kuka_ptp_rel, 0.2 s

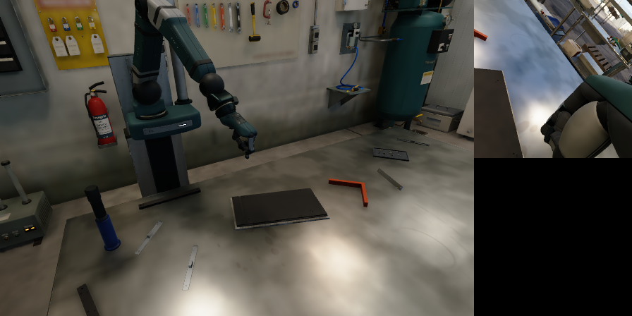R joints -21 22 115 5 0, 568 208 232, 2 1 -100, 94 35 2, 0, tips 21 44 80, 17 48 125, 6 44 74. Torso joints 645. Base. Camera 1213 -105 600, -81 35 -47, 42 90 -5

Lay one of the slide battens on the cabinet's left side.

PTP_REL {A1 -1.42, A2 7.55, A3 -6.38, A4 -2.04, A5 0.07}
